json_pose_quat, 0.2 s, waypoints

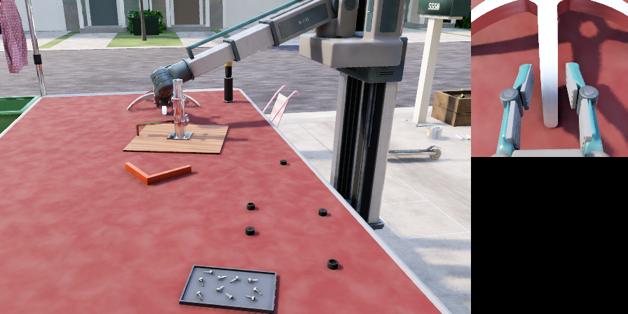R 744 -44 41, -2 -84 -55, -100 2 0, 36. Base. Camera 786 1658 456, -18 -91 -36, -98 20 0
{"arm": {"position": [0.744, -0.044, 0.041], "rotation": [0.338, 0.614, -0.631, 0.333], "gripper": 0.036}, "base": [0.000, 0.000, 0.000]}

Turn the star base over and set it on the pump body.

{"arm": {"gripper": 0.000}}
